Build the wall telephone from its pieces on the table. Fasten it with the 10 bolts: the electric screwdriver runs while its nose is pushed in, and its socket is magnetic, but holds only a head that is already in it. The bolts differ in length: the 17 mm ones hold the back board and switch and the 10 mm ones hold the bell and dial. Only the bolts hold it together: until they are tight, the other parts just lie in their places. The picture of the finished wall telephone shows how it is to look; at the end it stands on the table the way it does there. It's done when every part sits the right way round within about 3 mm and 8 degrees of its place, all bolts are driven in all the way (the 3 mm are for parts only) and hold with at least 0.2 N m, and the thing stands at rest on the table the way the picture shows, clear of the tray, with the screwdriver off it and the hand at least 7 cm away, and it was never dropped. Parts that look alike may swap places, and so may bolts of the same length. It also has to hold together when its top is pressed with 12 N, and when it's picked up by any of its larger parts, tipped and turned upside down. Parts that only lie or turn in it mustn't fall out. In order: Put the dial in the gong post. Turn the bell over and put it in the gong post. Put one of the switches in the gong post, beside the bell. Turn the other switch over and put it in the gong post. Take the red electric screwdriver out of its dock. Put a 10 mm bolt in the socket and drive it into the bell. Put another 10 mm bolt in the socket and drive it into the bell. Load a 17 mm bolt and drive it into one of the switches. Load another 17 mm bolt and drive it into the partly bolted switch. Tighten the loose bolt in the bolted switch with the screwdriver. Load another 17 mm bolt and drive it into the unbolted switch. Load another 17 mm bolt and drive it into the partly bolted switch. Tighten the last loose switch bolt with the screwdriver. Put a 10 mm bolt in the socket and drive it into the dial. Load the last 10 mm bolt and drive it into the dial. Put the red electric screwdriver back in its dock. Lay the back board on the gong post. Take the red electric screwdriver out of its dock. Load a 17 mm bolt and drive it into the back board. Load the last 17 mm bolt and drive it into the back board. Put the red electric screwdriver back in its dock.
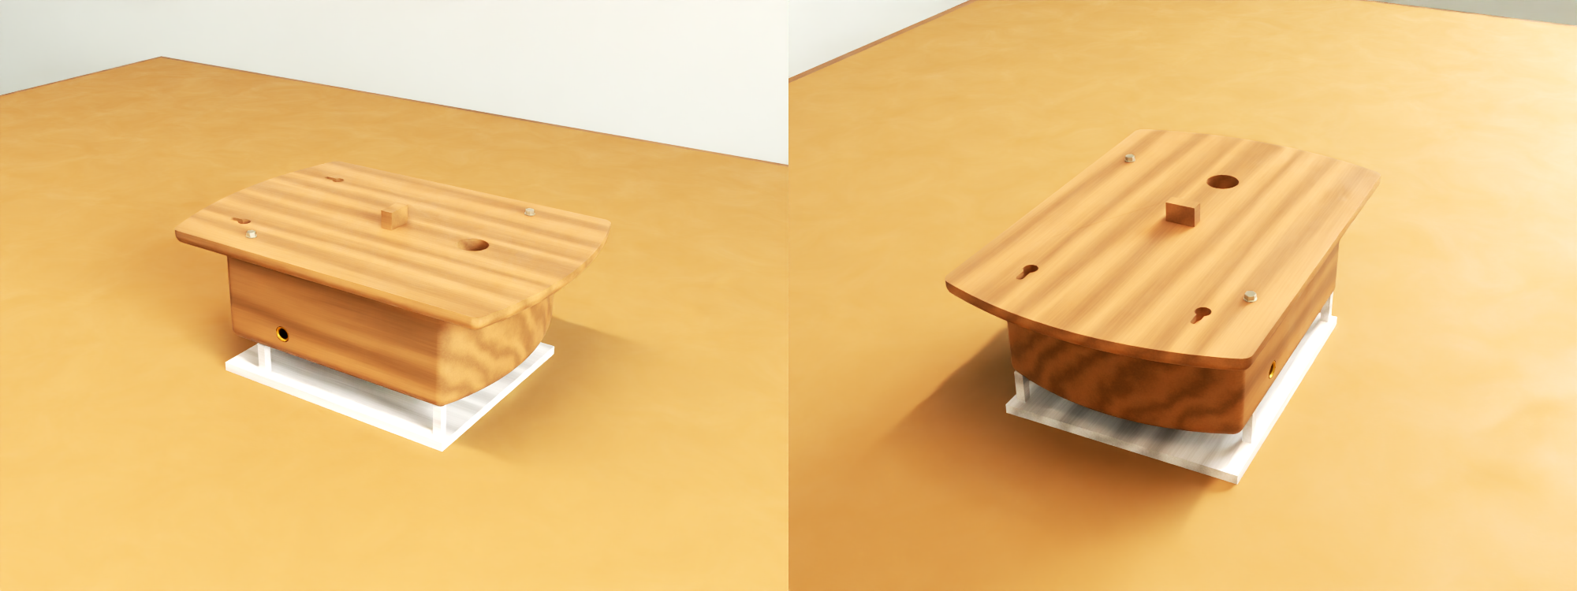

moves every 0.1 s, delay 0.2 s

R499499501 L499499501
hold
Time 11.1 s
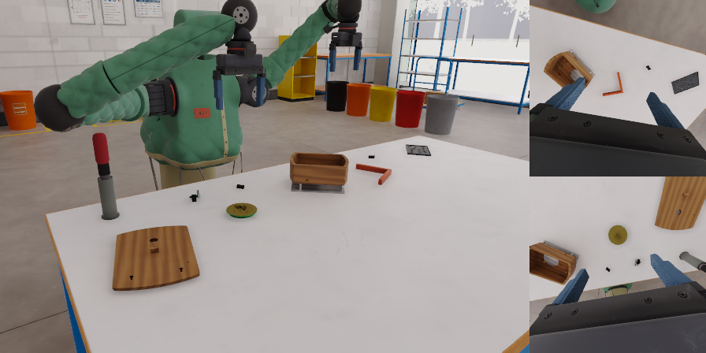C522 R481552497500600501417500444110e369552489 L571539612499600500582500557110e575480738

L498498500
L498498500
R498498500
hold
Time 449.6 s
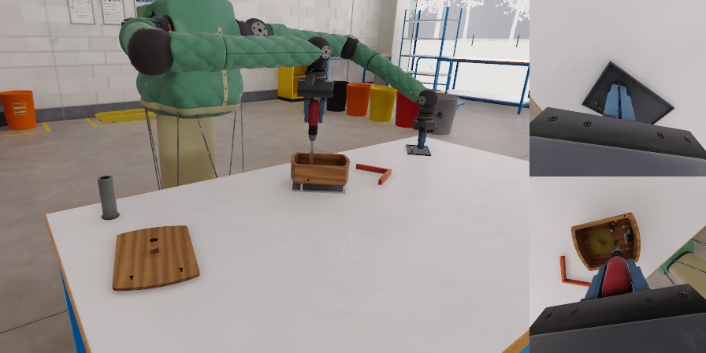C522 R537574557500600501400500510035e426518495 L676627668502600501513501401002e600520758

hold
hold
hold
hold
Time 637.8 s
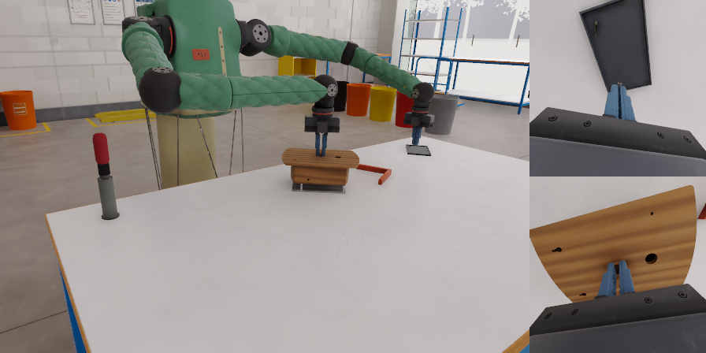C522 R546602553500600499599499488015e429542500 L662618650501600502573501432002e600527756

hold
hold
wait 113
R499496500
R499492500
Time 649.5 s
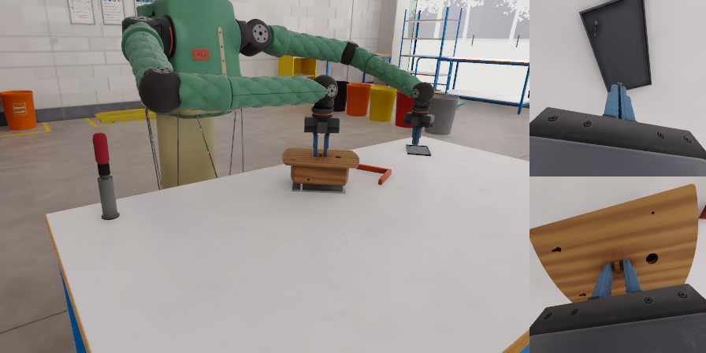C522 R545602553500600499599499488021e429542500 L662618650501600502573501432002e600527756

R497485500500499500500
R494478499500496500500
R487474495500491500540
R476475490500484500540
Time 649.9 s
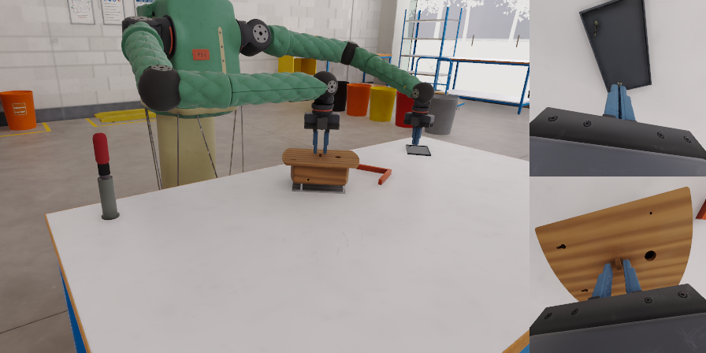C522 R545598553500600499599500490021e429540500 L662618650501600502573501432002e600527756

R466479487500477500540e473483488
R457484484500472500540
R453488482500469500540
R451489481500466500540 L499498501
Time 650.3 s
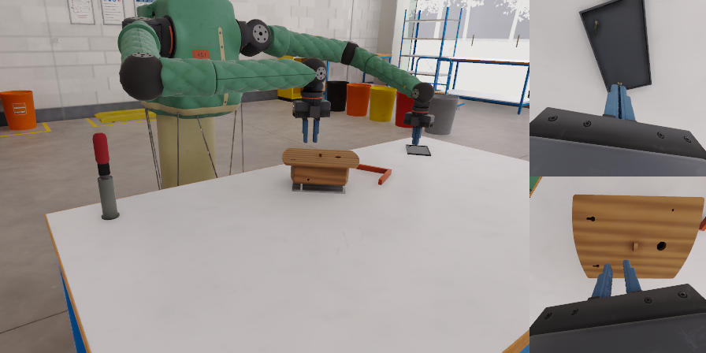C522 R534588549501600499598499518021e420533495 L662618650501600502573501432002e600527756

R452489483500467501529
R452489483500468501500
R453488482500467500500
R453488481500467500500e453487498
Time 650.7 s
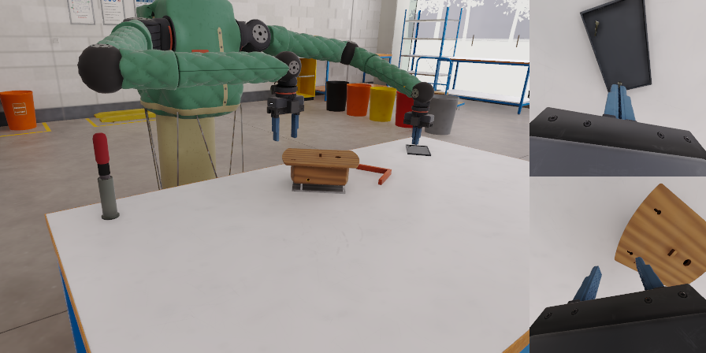C522 R513584541501600499577500563062e398528490 L662618651501600502573501432002e600527756

R451488481499467501500
R450488481499466501500
R452489482500467500500
R453489482500467500500
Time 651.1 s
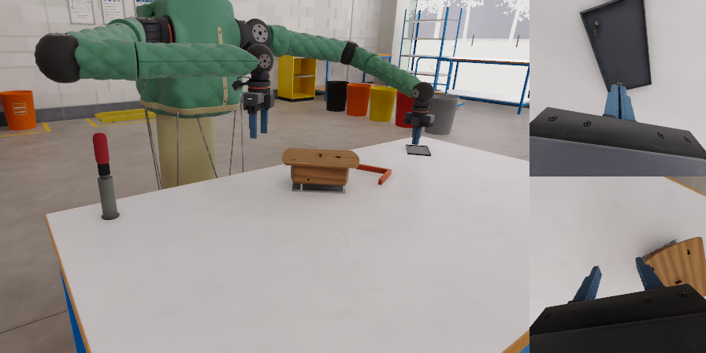C522 R492579532501600499536501593062e375522488 L662618650501600502573501432002e600527756

R451489481500467501500
R452489481500467501500e451490512
R453490482500467500500
R452490482500467500500
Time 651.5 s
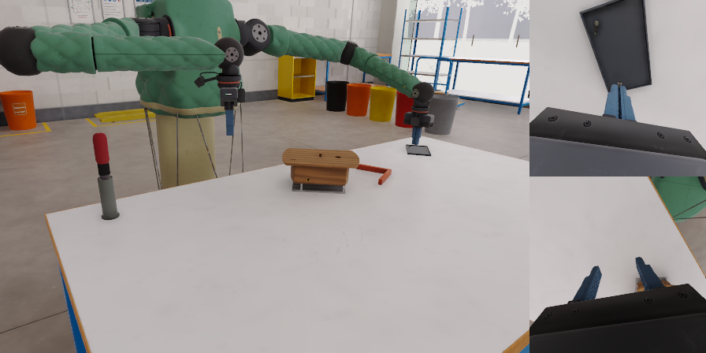C522 R471574524501600500487501599062e350518492 L662618651501600502573501432002e600527756

R451490481500467501500
R452488481500467501500
R451488480500466500500
R453488481500467500500
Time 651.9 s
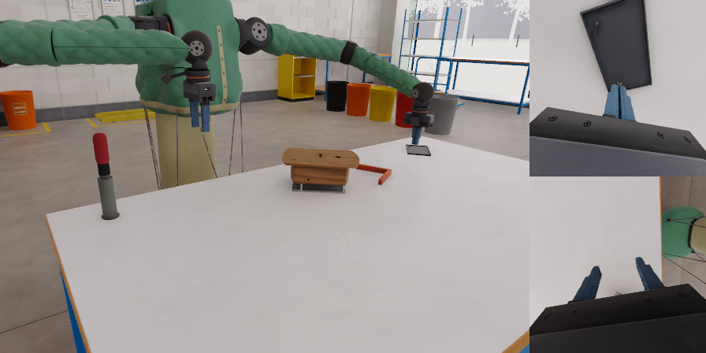C522 R450570515501600500440501580062e327514500 L662618651501600502573501432002e600527755

R452488481500467501500
R452488482500467501500
R452488482499467500500
R452489482499467500500
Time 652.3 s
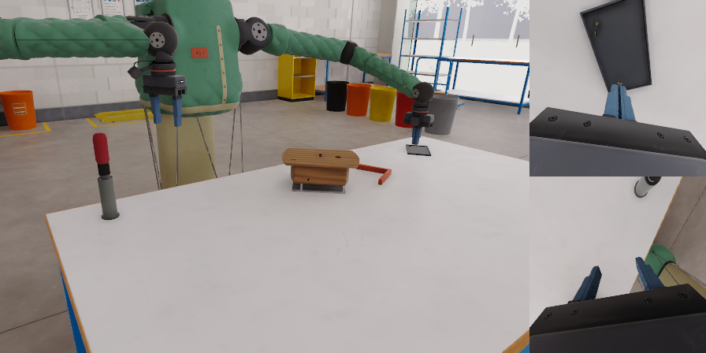C522 R429565507501600501409500541062e305512512 L662618651501600502573501432002e600527755

R453490482500467500500
R452489482500467500500
R454491483500469501500
R459495485500472501500e481502522
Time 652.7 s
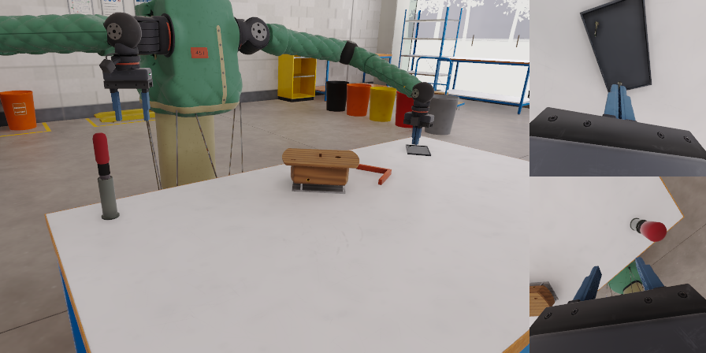C522 R408561498501600501400501491062e287510526 L662618651501600502573501432002e600527755

R469501488500478500500
R479506492500486500500
R489508496499493501500
R496508499499497501500
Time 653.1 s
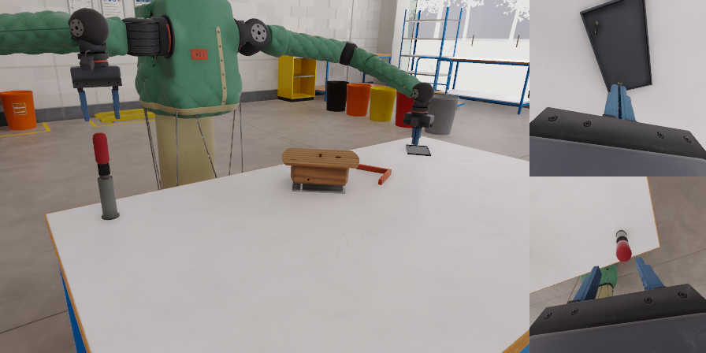C522 R392560491501600501411501455062e276510538 L662618651501600502573501432002e600528755

R499505500500499500500
hold
hold
hold
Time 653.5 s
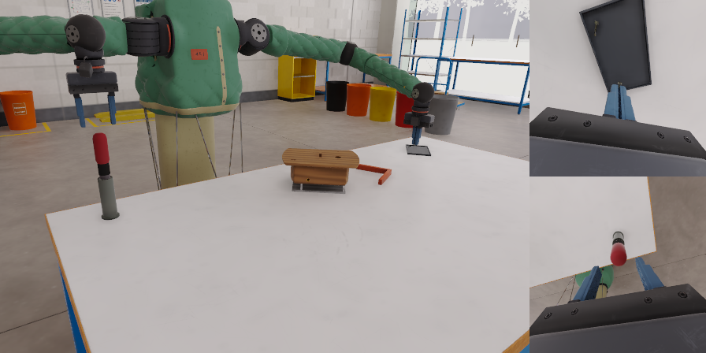C522 R390563490500600501413500451062e275510540 L662618650501600502573501432002e600528755

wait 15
R499500500
R499502500
R499505500
R499510500
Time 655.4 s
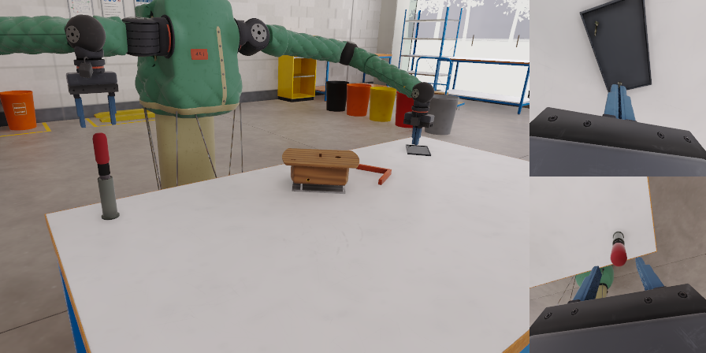C522 R391563490500600501413500451062e275510540 L662618651501600502573501432002e600528755

R499516500
R499522500
R499525499
R499528500
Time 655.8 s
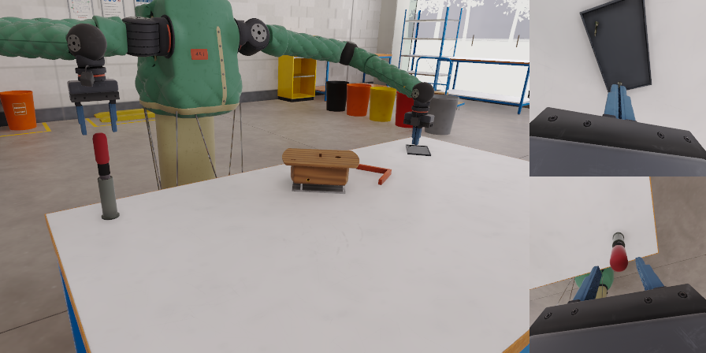C522 R391569490500600501413500451062e275510539 L662618651501600502573501432002e600528755

R499528500
R499524501
R499518501
R499511501
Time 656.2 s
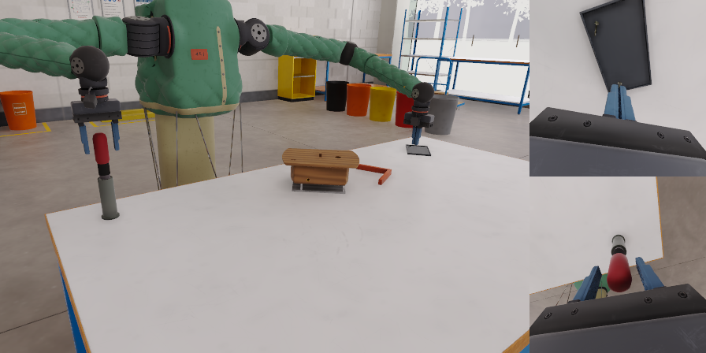C522 R391582489500600501413500451062e276512539 L662618650501600502573501432002e600528755

R498505501
R498501501
hold
hold
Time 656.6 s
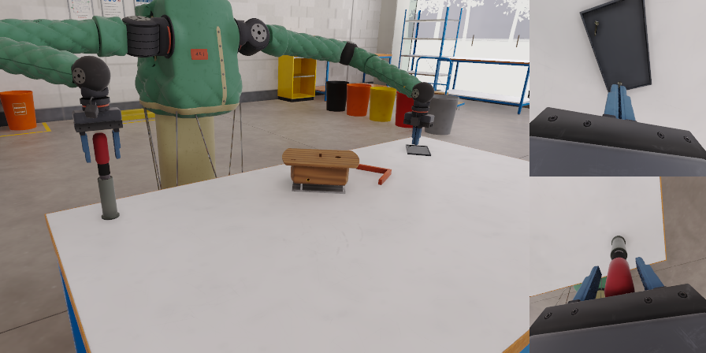C522 R391586490500600501413500451062e276512538 L662618650501600502573501432002e600528755

R499499500500500500460
R499499500500500500460
R499499500500500500460
R499499501500500500460
R500499502500500499490
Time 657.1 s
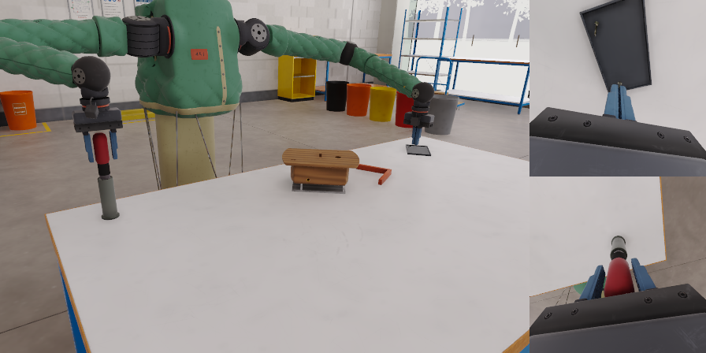C522 R391586490500600501413500451037e276512538 L662618651501600502573501432002e600528755

R500499502500500499490
R501499502500500499490
hold
R501499501501500499500
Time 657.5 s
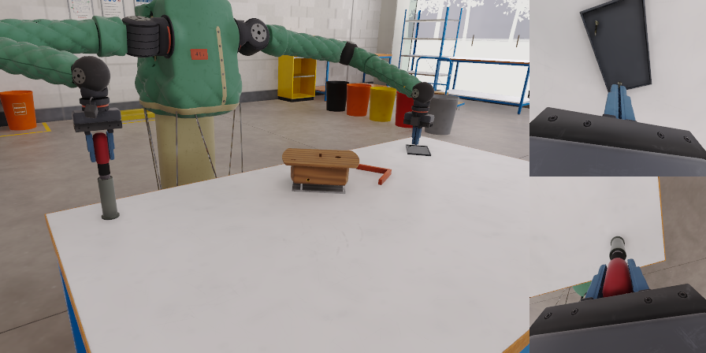C522 R390586489500600500413500451035e276512538 L662618650501600502573501432002e600528755

hold
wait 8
R500497502
R500493502
R500481502
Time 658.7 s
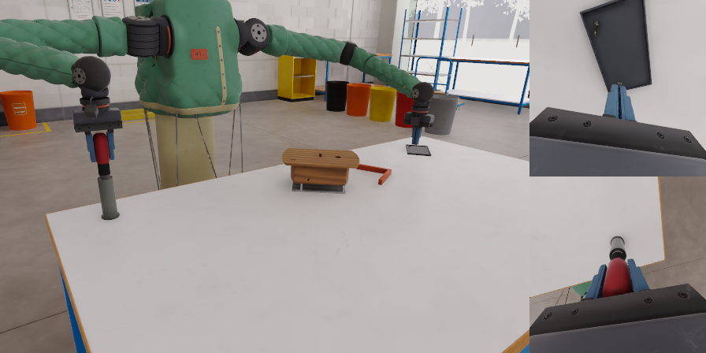C522 R390586489499600500413499451035e277512538 L662618650501600502573501432002e600528755

R500467502
R500456501
R499451500
R499449500
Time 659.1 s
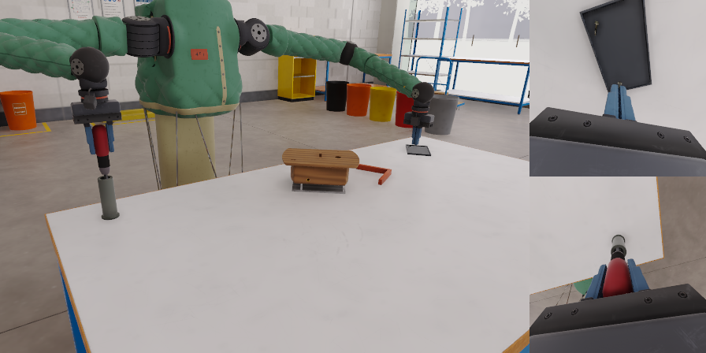C522 R391579490500600501413501451035e276511539 L662618650501600502573501432002e600528755

R499449500
R500459500
R500472500
R499485500
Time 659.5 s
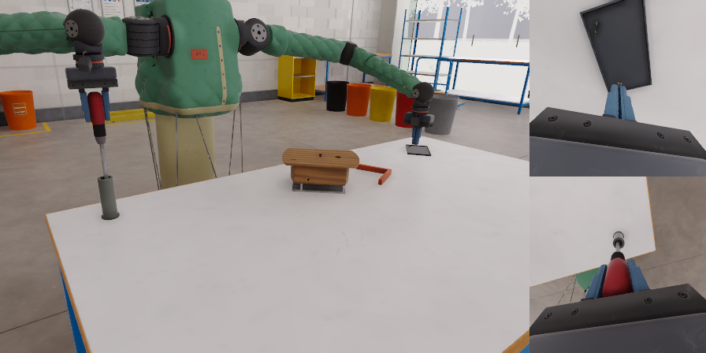C522 R391557490500600501413501451035e275510540 L662618651501600502573501432002e600528755

R498493500
hold
hold
R499499501
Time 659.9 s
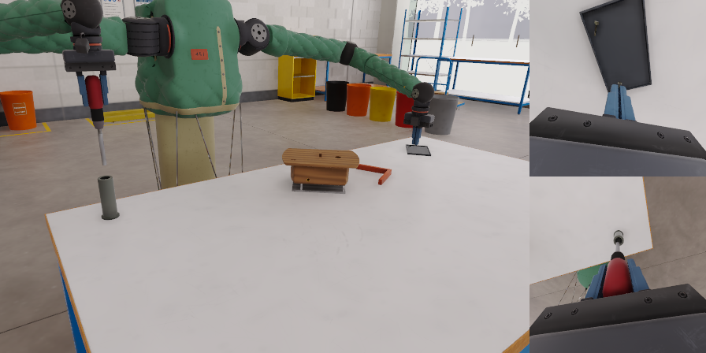C522 R391550490500600501413501451035e276509539 L662618650501600502573501432002e600528755

hold
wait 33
R499496500 L497498499500501499500
R499492500 L492496496499503498500
R499484501 L485494489498507497500
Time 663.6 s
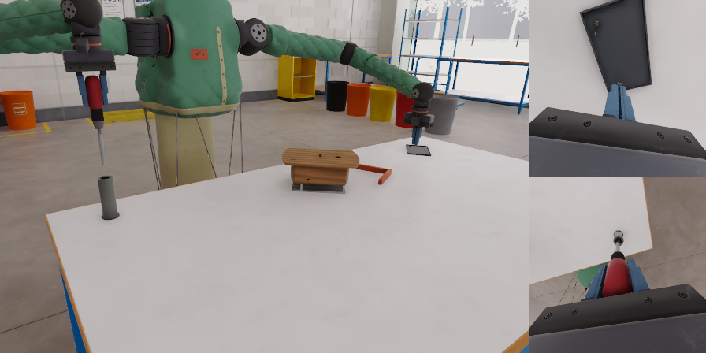C522 R391550490500600501413501451035e276509539 L662618650501600502573501432002e600528755

R499474501 L476492480496512495500
R502468502500499500500 L469491473495516493500
R507467504500498500500 L464489469494518492500
R516473508500497500500 L462489467492519491500
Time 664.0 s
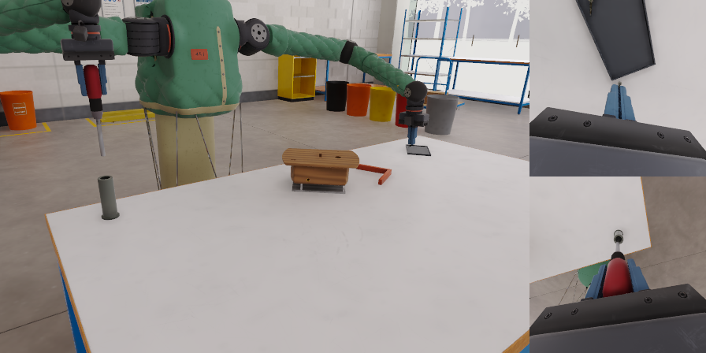C522 R391542490500600501413501451035e276509538 L654616643507600498562494422002e600526756

R528480512500494500500 L460489465491521490500
R537489515500492500500e529497469 L460490464490521490500
R544495517500491500500 L460489464489521490500
R546498519500491500500 L460488465488520490500
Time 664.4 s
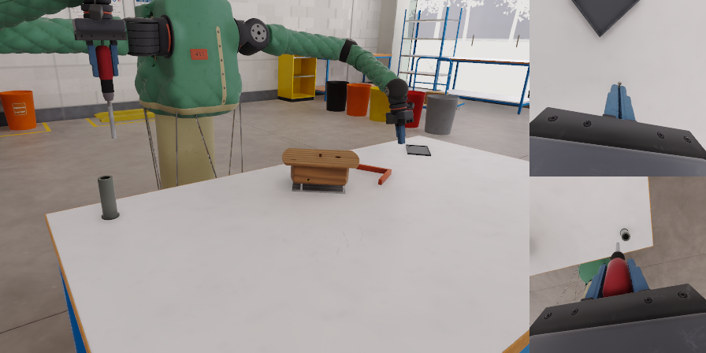C522 R400532494500600501417500445035e283508531 L637611627519597483534477409002e600525757

R546499520500491500500e540500466 L459488465488520490500
R548498520500491499500 L458486463487521490500
R546497520500492499500 L459487464486521490500
R547498520500492499500e547499468 L457487463484521489500
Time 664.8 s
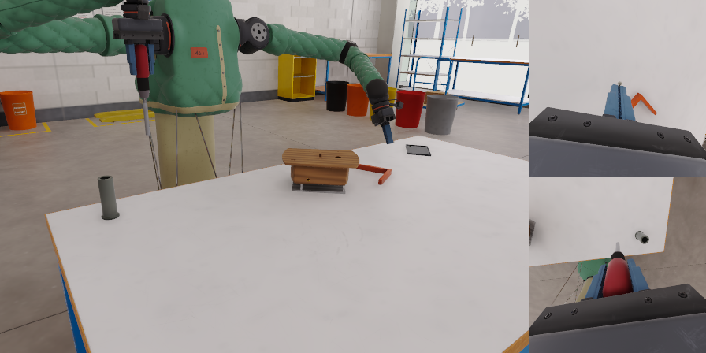C522 R421532502499600501425500434035e298508517 L620606611525588460500459409002e600527756

R546498519500492500500 L458486464484520489500
R546498519500492500500e551498472 L458486465483520489500
R546499519500493499500 L457487465482520489500
R547499519500493499500 L456485464482519488500
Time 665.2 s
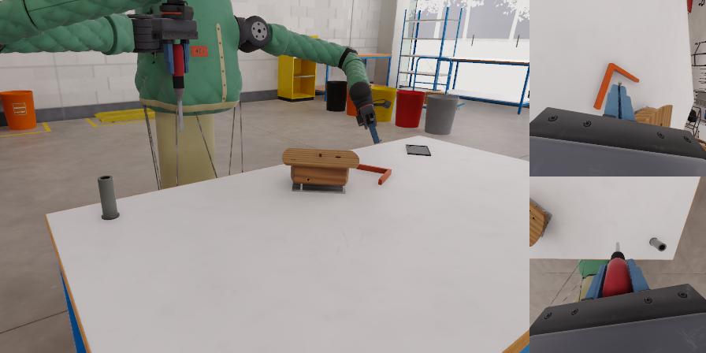C522 R442532510499600501434500425035e318507504 L602601594522572435465443425002e599534754

R546498519500493500500e555498479 L456484465481519488500e495543485
R546499519500494500500 L455485465480519487500
R545498519500494499500 L455485466479518487500e482565482
R547497520500494499500 L454483466478518486500e474573480
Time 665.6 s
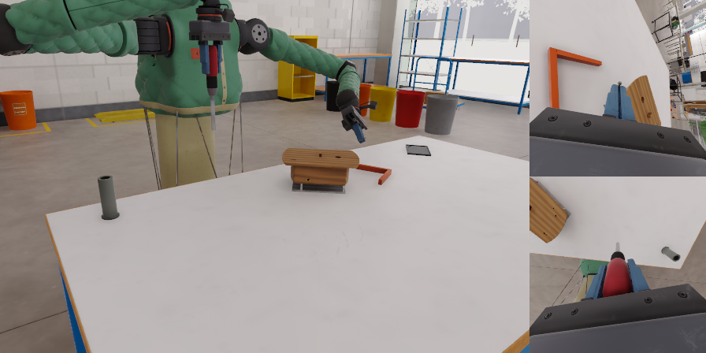C522 R463532518499600501442500419035e341506494 L583595577510549413436437457002e598550750

R545498520500495500500 L457483468479516485500e475566476
R545498520500495500500 L463483472481513487500e482548474
R545498519500495499500 L471483479485510490500e491529476
R545498519500496499500 L481485487490507493500
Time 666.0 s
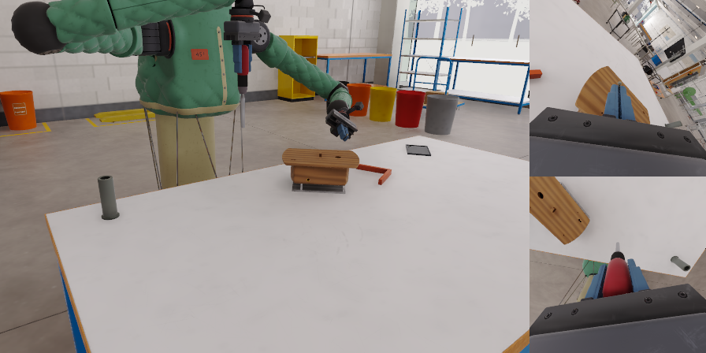C522 R484532527499600501449500414035e365505489 L564588563494520402416446494002e589577742

R544499519500496499500 L490490494495504496500e502504488
R545498520499496499500 L495493498
R546498520499496499500e554497505
R546498519500497500500 L499498501
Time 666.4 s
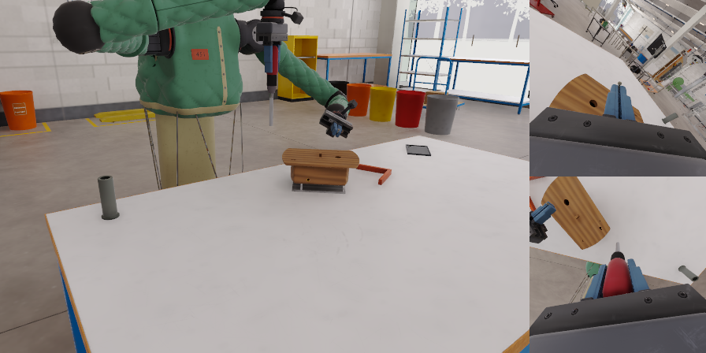C522 R505533536500600501455501411035e389504488 L557583557486508401412454509002e586585736

R545497518500497500500
R546497518500497499500 Le499502496
R546498518500498499500
R545498518500499499500
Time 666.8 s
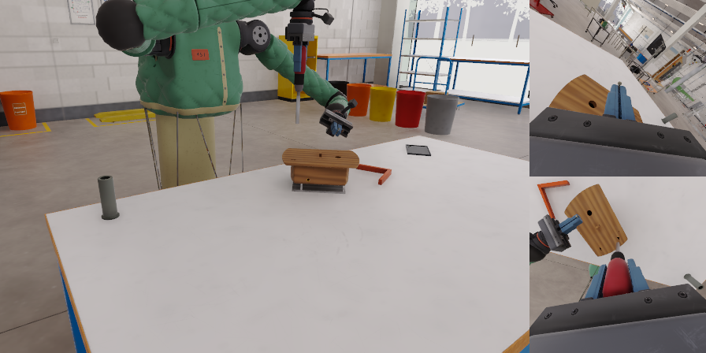C522 R526533544499600500460500409035e412502491 L557583557486508401412454509002e586586736

R545497519500498499500
R541498517
R536501515
R527504511 Le500502496
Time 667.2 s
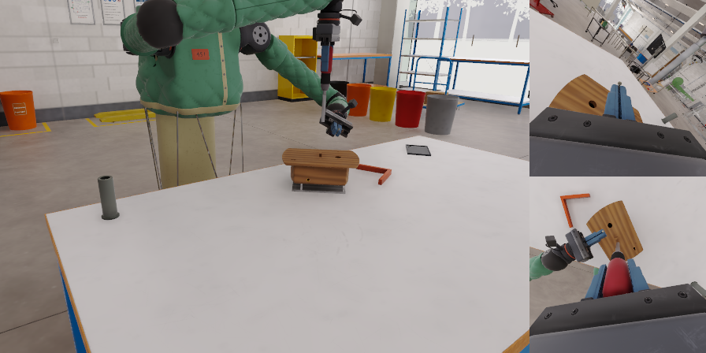C522 R547533553499600501462501407035e433501498 L557583557486508401412454508002e585587736

R517507506
R506506502500499499500
R500504501
R498501500500500500500
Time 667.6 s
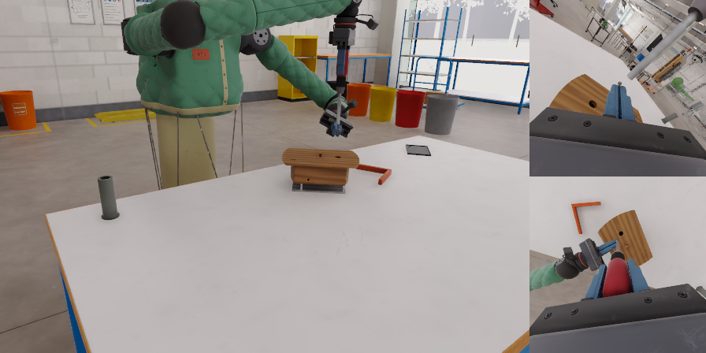C522 R558536557500600501462500407035e445502504 L557583557486508401412454509002e584588736

hold
hold
hold
hold
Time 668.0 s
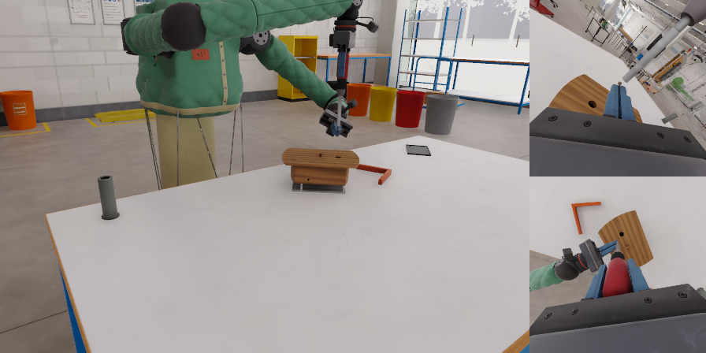C522 R558537557500600501463501407035e446503504 L557583557486508401412454508002e584588736

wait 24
L498498500
L498497500e499504496
L498496500
L497495501499499500500
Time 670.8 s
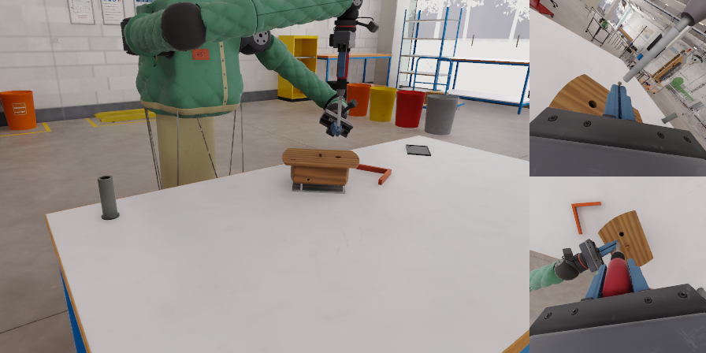C522 R558537557500600501463500407035e446503504 L557583557486508401412454508002e584588736

L498493501e497504497
L498494500
L497496500
L496497501
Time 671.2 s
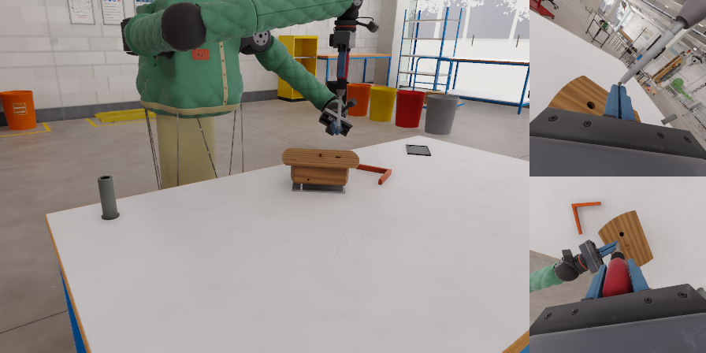C522 R558537557500600501463500407035e446503504 L557581557487508401412454508002e581591736

L496497501499500498500
L498498501499500494500
R499498501 L499498500499500488500e504497497
L500498500498500483500e501501496
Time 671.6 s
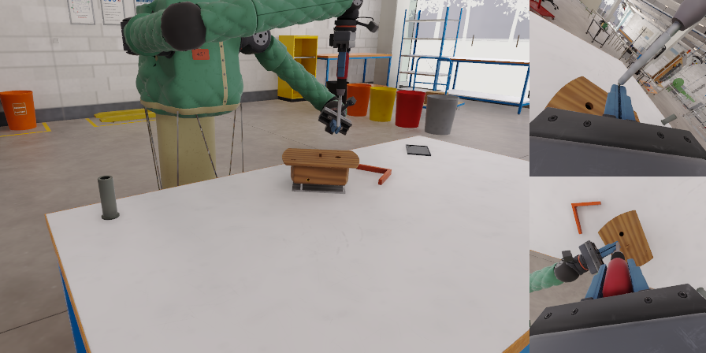C522 R558537557499600501463501407035e446503504 L556581557487507401411455508002e581592735

L501498500497500481500e497506496
L502498500497500480500e498504497
R499498500500505499500 L502498500498500481500e498503496
R499499500500517499500 L501498500498500485500e499503496
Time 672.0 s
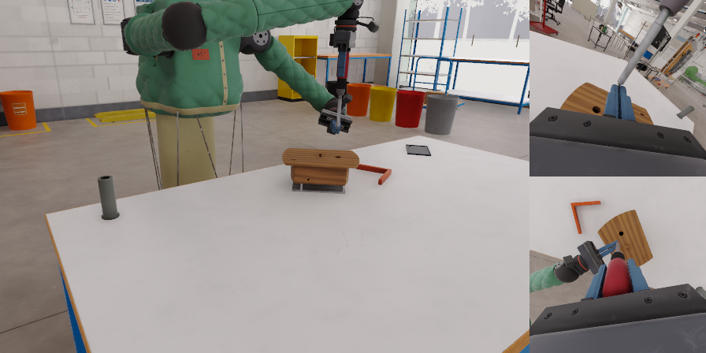C522 R558537557499600501463500407035e446503504 L557581557489508401403476509002e580594735

R498499501500528499500 L500498500498500490500e501501497
R498499501500535499500
R498498501500538499500
R498498500500539500500
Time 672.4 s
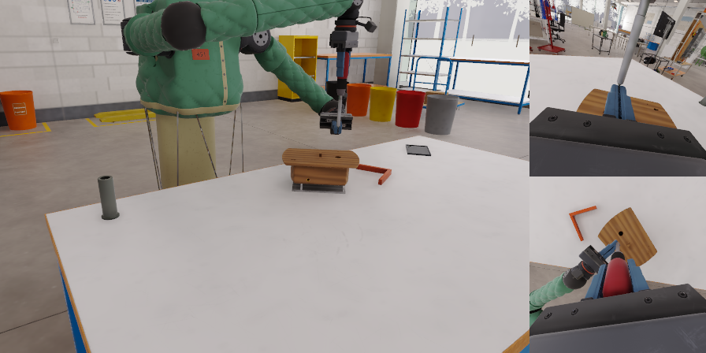C522 R558537557500600500442500418035e446502504 L558581557491508401400499509002e578595735

R498498500500539499500
R498498500500539499500
R498497500500537499500
R498497500500535500500
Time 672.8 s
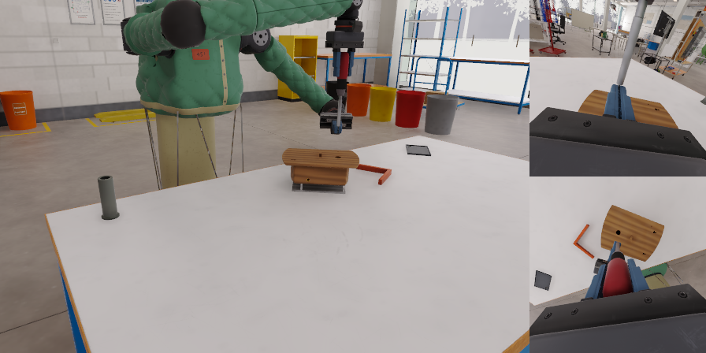C522 R558537558500600500407500464035e446501504 L558581557491508401400500509002e578595735

R499497500500525500500
R499498500500507499500
R498497500499495499500
R498497500
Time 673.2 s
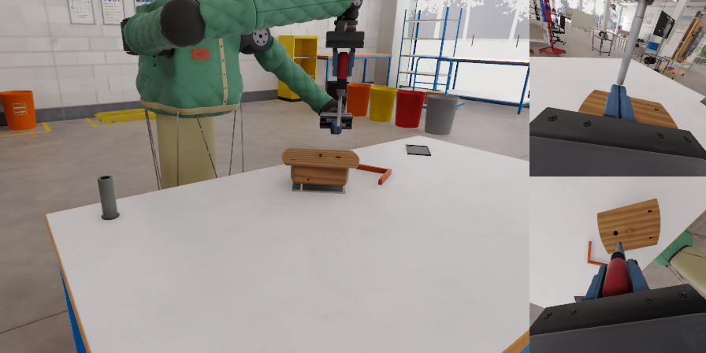C522 R558537558500600500401500513035e446500504 L558581557491508401400500509001e578595735

hold
hold
hold
hold
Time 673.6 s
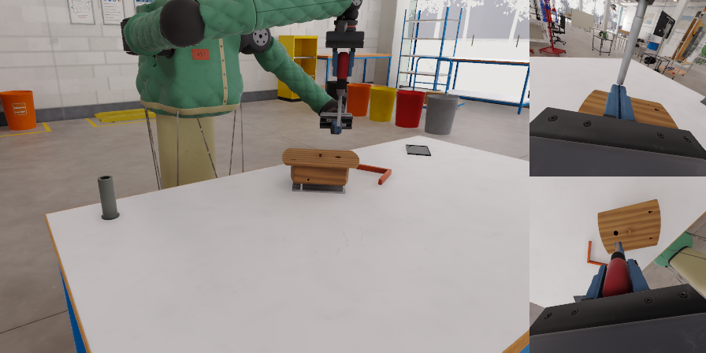C522 R558537558501600500400501509035e445501504 L558581557491508401400500509001e578595735

hold
hold
hold
hold
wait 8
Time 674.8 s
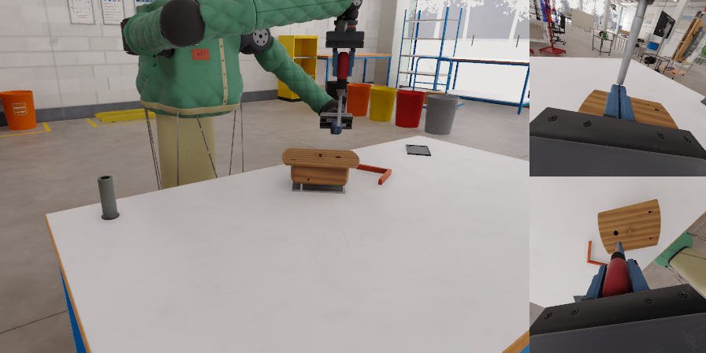C522 R558537558501600500400501509035e445501504 L558581557491508401400500509001e578595735

hold
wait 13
L498499501500501500514
L498499501500501500511
hold
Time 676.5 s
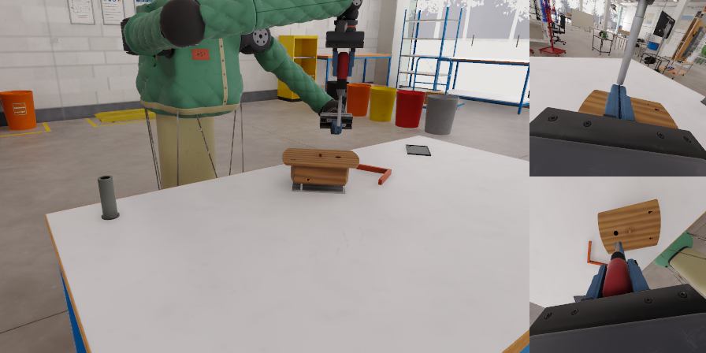C522 R558537558501600500400501509035e445501504 L558581557491508401400500509001e578595735

L498498500
hold
hold
hold
hold
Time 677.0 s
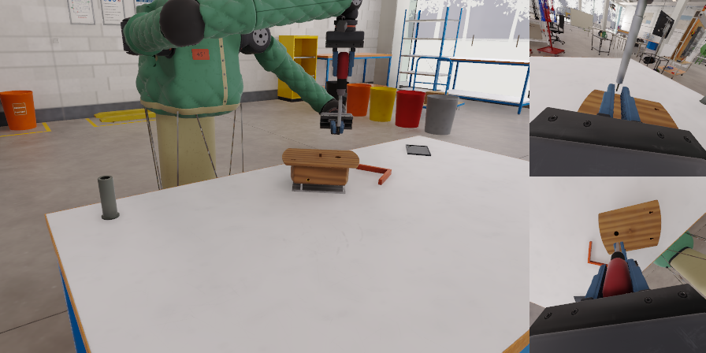C522 R558537558501600500400501509035e445500504 L558581557490508401400499510012e579594735

L499498501
R498498501501500500500 L500499504
R498497501 L501500509501499501500
R499495501500500500500 L508500515503499503500
R499494503 L517498520505498506500
R501499508 L529494524507497511500
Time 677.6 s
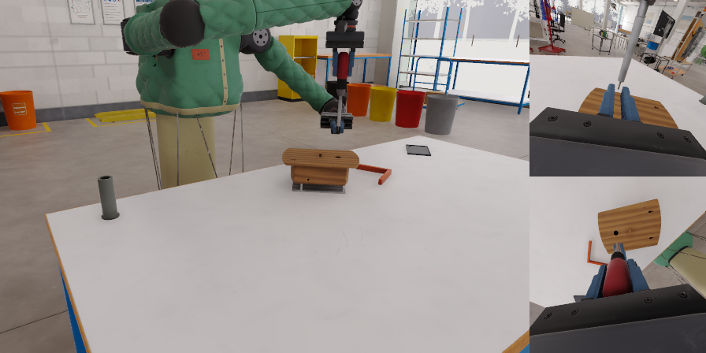C522 R558537558501600500400501509035e445501504 L559582560491509401400498509012e579594737

R502507513 L536490526510496515500
R504518517 L540487525512495517500
R505527520 L541487524513493517500e527435518
R504529518 L541487524514492516500
